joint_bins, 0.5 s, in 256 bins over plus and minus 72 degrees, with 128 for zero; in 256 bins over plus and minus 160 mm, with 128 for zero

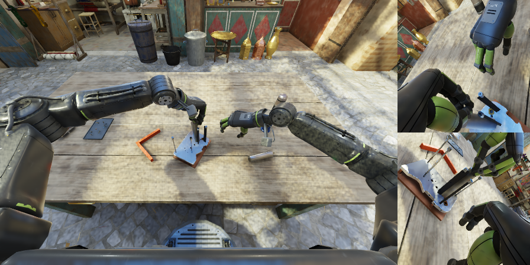R joints 54 53 -61 106 81 -47 -29, 500 -143 92, 24 10 -97, 36 91 19, 58, tips 15 10 124, 24 83 126, 6 83 125, -10 40 66, -21 39 60. L joints 85 32 -88 102 70 -53 29, 504 2 153, 1 -7 -100, -68 73 -6, 0, tips 17 -43 122, 23 -50 125, 6 -43 121, -10 -43 56, -21 -42 51. Torso joints 364. Base. Head 0 50. Camera 100 -1 569, 64 0 -77, 0 -100 0

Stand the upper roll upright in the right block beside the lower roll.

128 128 128 128 128 128 128 155 128 128 128 128 128 128 128 128 128 128 128 128 128 128 128 128 128 128 128 128 128 128 118 126 161 135 131 99 132 129 100 132 128 130 136 128 130 135 128 128 128 128 128 128
